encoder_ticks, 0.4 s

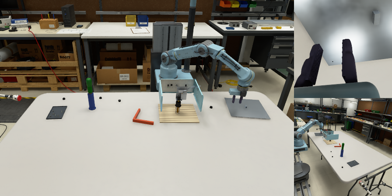R joints -33 60 11 55 -32 78 30, 599 413 58, 0 0 -100, 16 99 0, 34. Torso joints 430. Base. Camera 1881 -266 811, -87 4 -49, 4 100 1
1672,2733,2169,2676,1687,2930,2388,34,430,0,0,2048

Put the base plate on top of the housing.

1673,2731,2170,2679,1687,2929,2388,34,430,0,67,2048
